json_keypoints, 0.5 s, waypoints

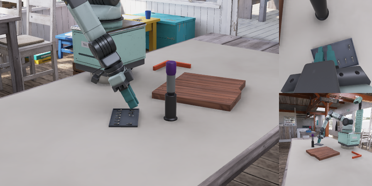R 371 -266 49, 38 25 -89, 54 -84 -1, 13. Camera 1287 -1266 583, -62 70 -34, 75 66 -1
{"arm": {"points": [326.3, -295.9, 156.3, 362.5, -252.2, 49.2, 380.3, -280.1, 49.0]}}

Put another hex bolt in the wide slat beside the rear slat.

{"arm": {"points": [324.9, -307.4, 145.8, 362.6, -262.6, 39.8, 380.4, -290.5, 39.5]}}
